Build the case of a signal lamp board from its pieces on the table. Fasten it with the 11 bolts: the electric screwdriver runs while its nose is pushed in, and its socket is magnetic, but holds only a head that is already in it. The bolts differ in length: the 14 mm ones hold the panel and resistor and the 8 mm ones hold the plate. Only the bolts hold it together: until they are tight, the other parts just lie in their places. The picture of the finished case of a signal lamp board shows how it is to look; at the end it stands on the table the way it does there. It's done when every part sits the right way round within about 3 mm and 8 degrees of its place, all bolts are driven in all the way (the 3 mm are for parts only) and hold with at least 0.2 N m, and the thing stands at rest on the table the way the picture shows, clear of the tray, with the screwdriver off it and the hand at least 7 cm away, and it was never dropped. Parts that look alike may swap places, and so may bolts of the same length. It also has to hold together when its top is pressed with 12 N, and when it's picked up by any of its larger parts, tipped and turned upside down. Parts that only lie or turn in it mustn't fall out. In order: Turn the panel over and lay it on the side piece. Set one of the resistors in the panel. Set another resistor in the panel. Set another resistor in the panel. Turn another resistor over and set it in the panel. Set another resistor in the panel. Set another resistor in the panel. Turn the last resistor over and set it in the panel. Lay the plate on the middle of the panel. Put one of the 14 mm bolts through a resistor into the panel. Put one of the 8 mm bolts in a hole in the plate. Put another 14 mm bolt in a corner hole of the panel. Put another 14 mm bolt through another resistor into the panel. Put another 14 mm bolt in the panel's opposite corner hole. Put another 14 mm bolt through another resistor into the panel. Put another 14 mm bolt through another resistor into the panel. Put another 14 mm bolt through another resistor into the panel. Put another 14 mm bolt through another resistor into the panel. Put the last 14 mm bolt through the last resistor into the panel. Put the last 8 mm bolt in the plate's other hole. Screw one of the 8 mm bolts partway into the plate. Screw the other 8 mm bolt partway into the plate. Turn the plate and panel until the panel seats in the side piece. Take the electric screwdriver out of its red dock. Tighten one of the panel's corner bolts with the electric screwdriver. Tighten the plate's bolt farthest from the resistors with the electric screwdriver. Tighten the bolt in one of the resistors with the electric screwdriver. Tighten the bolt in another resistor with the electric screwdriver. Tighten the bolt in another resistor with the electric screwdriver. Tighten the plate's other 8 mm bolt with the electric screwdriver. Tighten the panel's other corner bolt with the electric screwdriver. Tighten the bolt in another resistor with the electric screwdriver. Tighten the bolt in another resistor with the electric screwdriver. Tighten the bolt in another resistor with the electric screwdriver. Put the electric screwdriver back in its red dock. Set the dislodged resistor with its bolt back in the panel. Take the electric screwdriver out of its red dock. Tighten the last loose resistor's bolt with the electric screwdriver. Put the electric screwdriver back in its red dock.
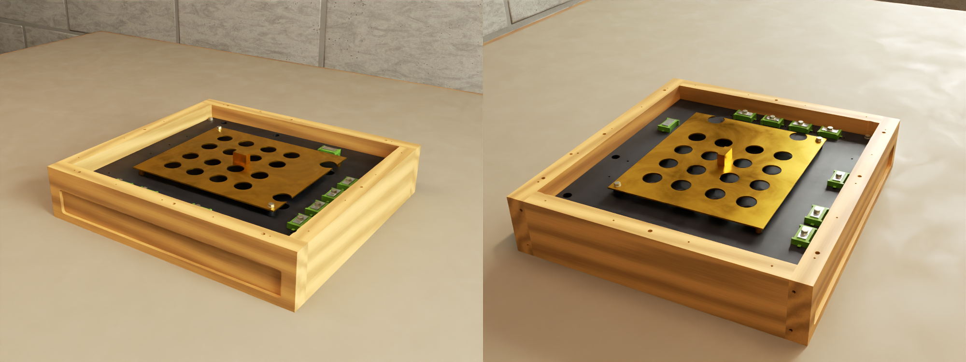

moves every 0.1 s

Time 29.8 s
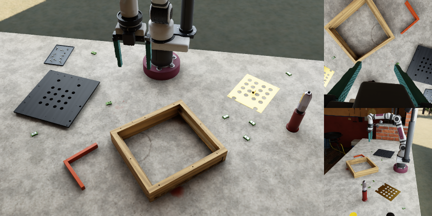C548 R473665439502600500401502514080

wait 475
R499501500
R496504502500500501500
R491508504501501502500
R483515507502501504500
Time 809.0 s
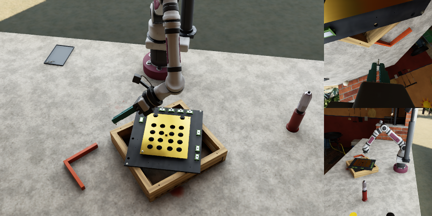C548 R456711422419557488486461409006

R549500486508476509500
R550500489507476509500
R551500490506476509500
R552500491506476509500
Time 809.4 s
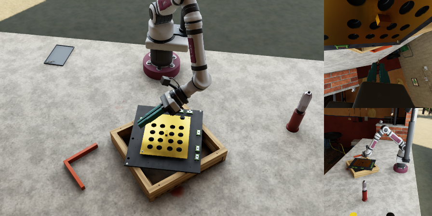C548 R478711418420548464525471407006

R552500494506476510500
R551499497505476510500
R551499499505476510500
R551499502505476511500
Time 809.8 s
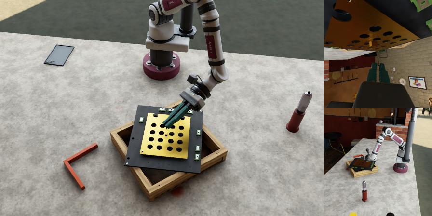C548 R500710417430540440559484421006

R551499504504477511500
R552500506503477510500
R549502508502478509500
R541506509502481508500
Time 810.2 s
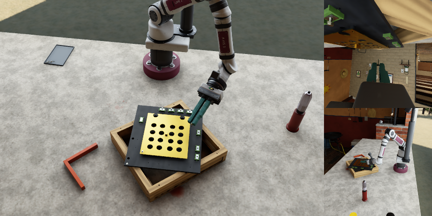C548 R519710419446533423581496441006

R529511508502486506500
R515517504501492503500
R505520501
R500518500
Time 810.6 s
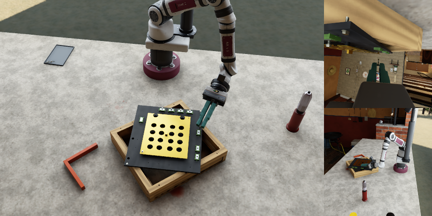C548 R527717421455531417588502453006

R499513500
hold
R499502500
hold
hold
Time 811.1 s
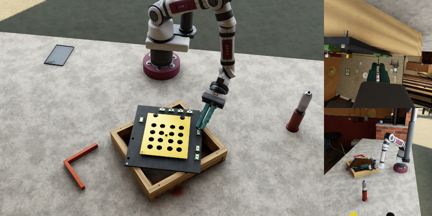C548 R527720421455532417588502453006

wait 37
R500501501
R500502501
R500503501
R499503501
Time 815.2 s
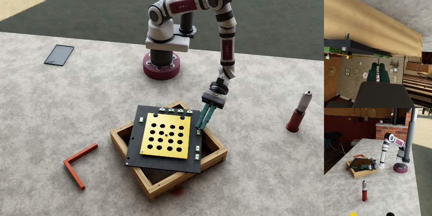C548 R527720422455531417588502453006

R499502501
hold
R500501500
hold
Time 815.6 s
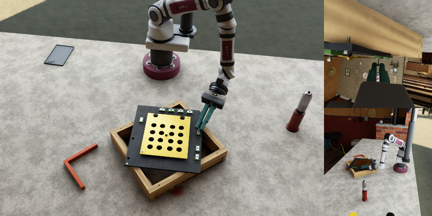C548 R527721422455532417588502453006

hold
hold
hold
R499500500
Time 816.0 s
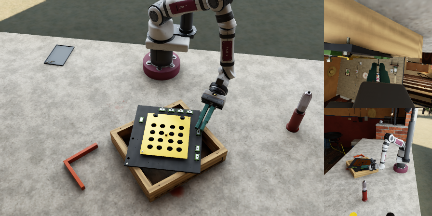C548 R527721422455532417588502453006

R500501499
hold
hold
R501501500
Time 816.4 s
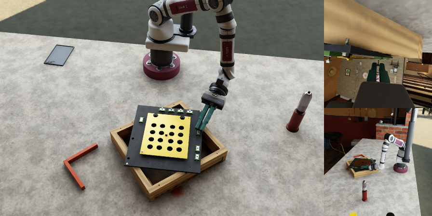C548 R527722422455532417588502453006

R501502500
R500502500
R500503500
R500503501
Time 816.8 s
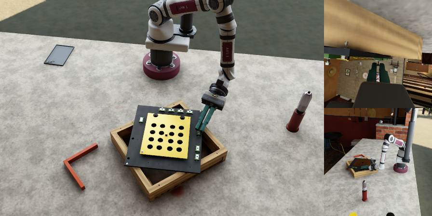C548 R527722422455531417588502453006

R500502501
R500502500
hold
hold
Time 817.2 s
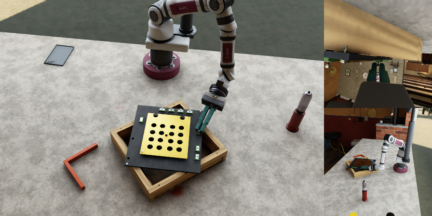C548 R527723422455531417588502453006

hold
hold
R500501501
hold
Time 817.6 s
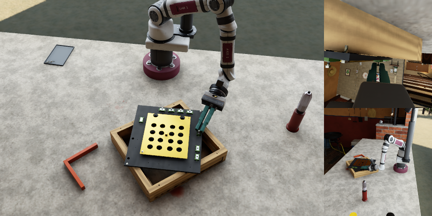C548 R527723422455531417588502453006

R499501501
hold
hold
R500501499
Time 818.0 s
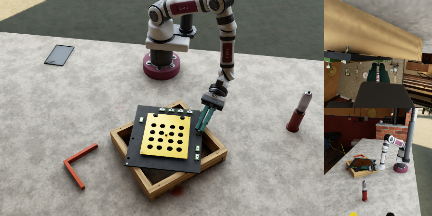C548 R527723422455531416588502453006

hold
R501501499
hold
R501501500
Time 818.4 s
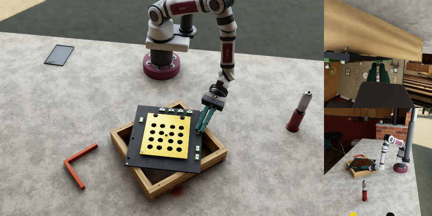C548 R527723422454531417588502452006

R501501501
R500500500500500500500
R500501501
hold
hold
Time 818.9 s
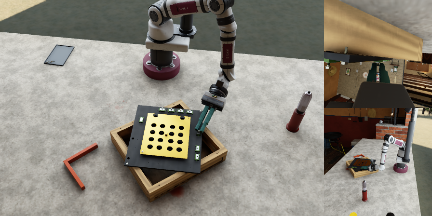C548 R527723422454531416588502453006

hold
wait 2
R500501501501500499514
R500501501501500499507
hold
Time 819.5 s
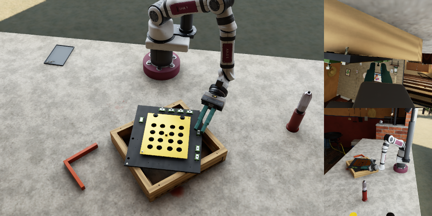C548 R527724422455531417588502453013

hold
hold
R500497500
R500493500
R500491500
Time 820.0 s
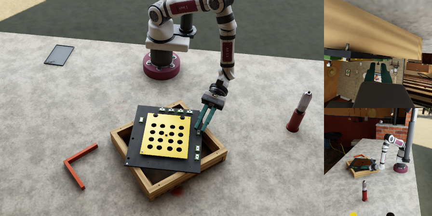C548 R527722422455532417588502453013

R500491500
R500493500
hold
hold
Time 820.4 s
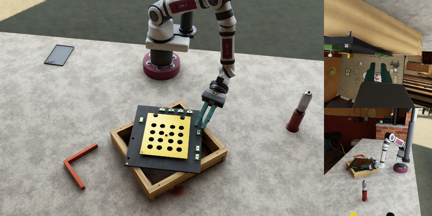C548 R527719422455532417588502453013

hold
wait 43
R499496500
R498487500
R491483497500504499500
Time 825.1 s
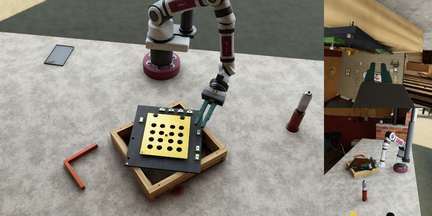C548 R526716422454532417588502452013

R476488491499512497500
R462495487499518495500
R455500488498521494500
R451503489498523493500
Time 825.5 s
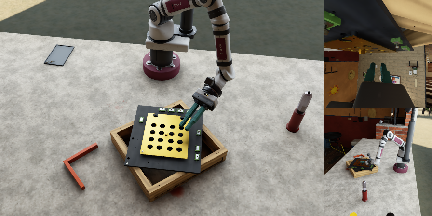C548 R513714417439535428575495434013

R449504491497524492500
R449504494497524492500
R451504497497524492500
R451504499497524492500
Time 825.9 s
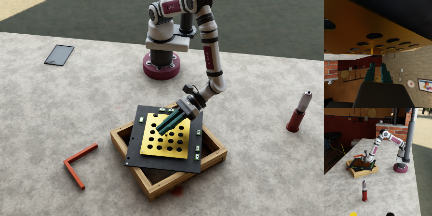C548 R489716414421542455542484411013

R452504501496524492500
R451504504496524492500
R451505506495524492500
R450507509495524492500
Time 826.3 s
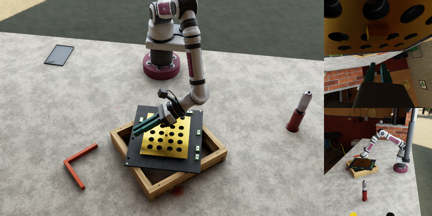C548 R469718416416550481507475403013

R450507512495523492500
R450506514494523491500
R451505515493524492500
R452504517494524492500
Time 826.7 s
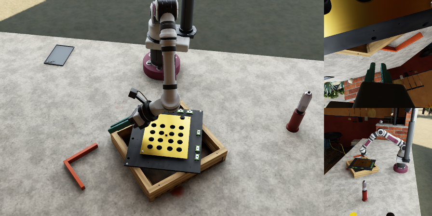C548 R447721421420560505470469410013

R452505519494523492500
R453506521493523493504
R454506523492523493500
R456506524492523493500
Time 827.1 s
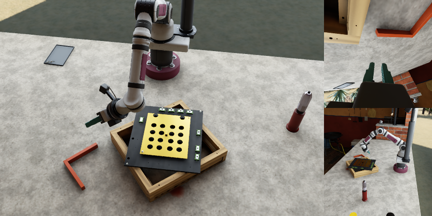C548 R428723430433571524438466429017

R458506526492523493497
R459505528492523493500
R461503530492522494500
R462503532491522494500
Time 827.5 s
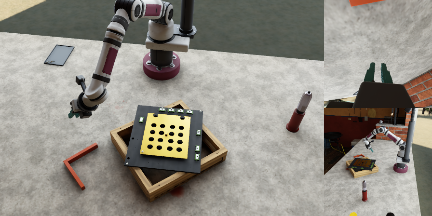C548 R411725442452581534415467458014

R463503532491522495500
R463504533491522495500
R464504536491522495500
R466504537491522496500
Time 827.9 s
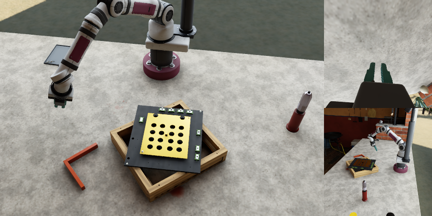C548 R397727454468588536405471489014

R468503538491521496500
R470503540491521497500
R471503543491522497500
R472503544490522497500
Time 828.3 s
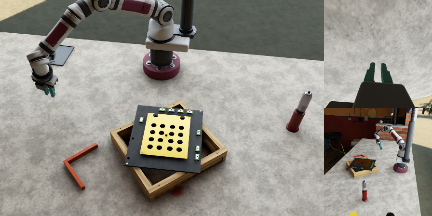C548 R382728474487595529406478528014

R474502545490521498500
R476503545491521498500
R478504545490521498500
R480504547490521499500
